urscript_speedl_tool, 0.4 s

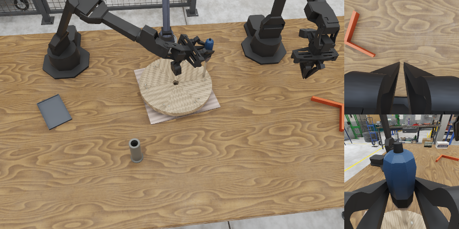R 163 790 818, 85 35 39, 42 -1 -91, 31. L 505 787 692, 2 100 -10, -99 1 -10, 6. Camera 1744, 2 84 55, 100 -2 0

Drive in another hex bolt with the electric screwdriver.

speedl(in_tool([0.023, 0.005, -0.011, 0.00, 0.01, 0.05]), a=5) # right
rq_move(173) # right
speedl(in_tool([0.000, 0.000, 0.000, 0.00, 0.00, 0.00]), a=5) # left
rq_move(231) # left
